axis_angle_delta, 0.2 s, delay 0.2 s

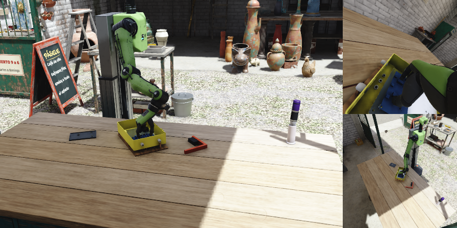R 395 -617 817, 1 0 -100, -70 -71 0, 29, tips 15 18 124, 15 79 125, 6 45 63, -10 43 56. Base. Camera 1126 -2126 1590, -33 87 -37, 94 35 -3

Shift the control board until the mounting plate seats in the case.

position: 0.1 0.0 0.1; rotation: 0.46 -0.88 -0.12 0.1; gripper: 4.3; thumb: 0.0 -1.2 0.0; index: 0.0 1.1 0.0; middle: 0.0 -0.1 0.4; ring: 0.0 -0.1 0.3
base: 0.0 0.0 0.0
